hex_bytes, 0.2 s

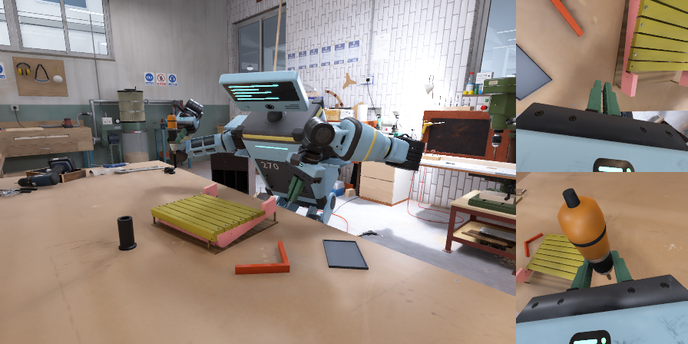R -336 127 1161, -24 57 -79, -95 1 30, 35. L 103 263 845, -31 94 16, -63 -33 71, 6. Base. Camera 1153, 0 22 98, 100 0 0

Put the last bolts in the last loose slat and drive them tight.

800800800800800800FFF8628DE85487A708679FFF800800800
